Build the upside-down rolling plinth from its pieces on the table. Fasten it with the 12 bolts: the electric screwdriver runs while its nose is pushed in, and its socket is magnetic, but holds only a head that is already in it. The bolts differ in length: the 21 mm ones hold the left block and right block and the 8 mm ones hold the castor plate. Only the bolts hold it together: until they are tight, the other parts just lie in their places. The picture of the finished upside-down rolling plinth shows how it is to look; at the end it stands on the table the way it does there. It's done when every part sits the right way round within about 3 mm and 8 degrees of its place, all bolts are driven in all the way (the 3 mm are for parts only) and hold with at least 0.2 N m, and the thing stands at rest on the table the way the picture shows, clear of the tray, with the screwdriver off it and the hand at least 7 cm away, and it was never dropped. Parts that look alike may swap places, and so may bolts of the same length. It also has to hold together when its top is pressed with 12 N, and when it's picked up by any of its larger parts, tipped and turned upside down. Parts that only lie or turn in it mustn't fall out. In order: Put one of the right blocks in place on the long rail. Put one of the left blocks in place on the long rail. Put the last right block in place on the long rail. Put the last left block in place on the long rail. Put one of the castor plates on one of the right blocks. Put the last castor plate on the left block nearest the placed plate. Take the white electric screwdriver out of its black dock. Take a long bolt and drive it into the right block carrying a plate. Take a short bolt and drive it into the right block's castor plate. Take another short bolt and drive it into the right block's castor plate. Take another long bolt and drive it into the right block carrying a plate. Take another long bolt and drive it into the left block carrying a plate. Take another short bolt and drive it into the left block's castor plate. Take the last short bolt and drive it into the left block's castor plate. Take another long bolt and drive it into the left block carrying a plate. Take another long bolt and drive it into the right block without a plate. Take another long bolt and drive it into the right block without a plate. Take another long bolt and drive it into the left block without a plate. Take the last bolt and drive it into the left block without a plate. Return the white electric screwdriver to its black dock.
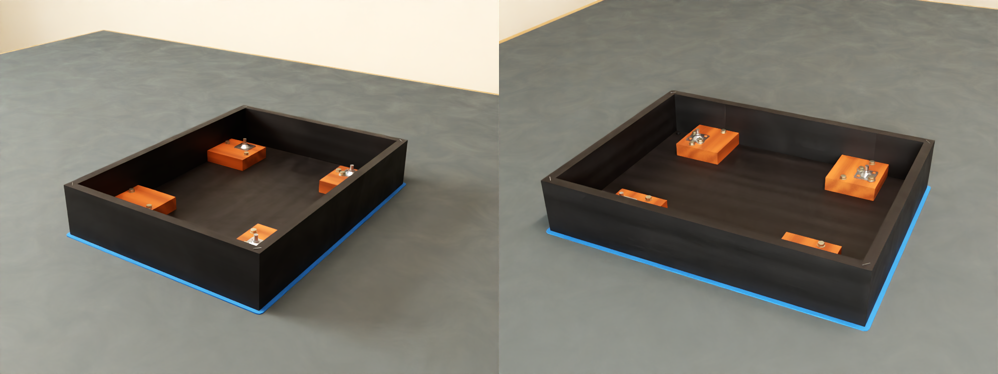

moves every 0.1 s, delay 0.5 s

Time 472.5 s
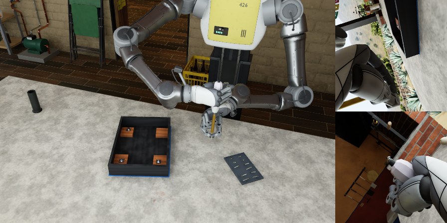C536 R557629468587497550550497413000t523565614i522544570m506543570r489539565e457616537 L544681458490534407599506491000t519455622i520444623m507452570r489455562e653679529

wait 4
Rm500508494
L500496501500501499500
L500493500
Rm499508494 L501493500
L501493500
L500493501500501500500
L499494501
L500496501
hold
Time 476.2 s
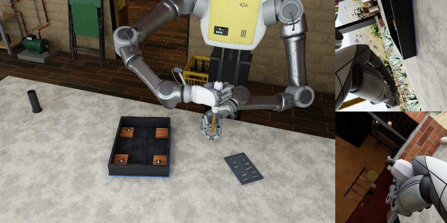C536 R557629468587497550550497413000t523565614i522544570m506543570r490539565e457616537 L544683458488535407599505490000t519455622i520444624m507452570r489455562e654679529

hold
hold
hold
Rm501507494
Rr499507492
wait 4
Rm500507494
hold
Rm499507494
hold
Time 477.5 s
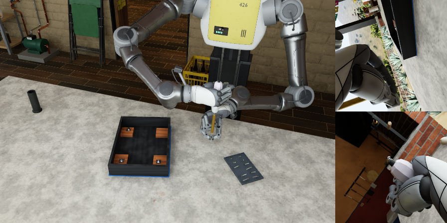C536 R557629468587497550550497413000t523565614i522544570m506543570r490539565e457616537 L544683458488535407599505490000t519455622i520444624m507452570r489455562e654679529

hold
hold
Rr500507493
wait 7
Rm501508495
hold
Ri501506492
Li501505497
hold
hold
Rm499507494r499507493
hold
hold
hold
hold
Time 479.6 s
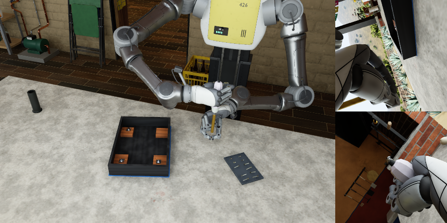C536 R557629468587497550550497413000t523565614i522544570m506543570r490539565e457616537 L544683458488535407599505490000t519455622i520444623m507452570r489455562e654679529

L501498501499500500500
L501493501497500499500
L500488501496500497500
L500486502496500497500t502496499
L500487502t502496499
L500489501t502496498
L500492501t502496498
Lt502496498
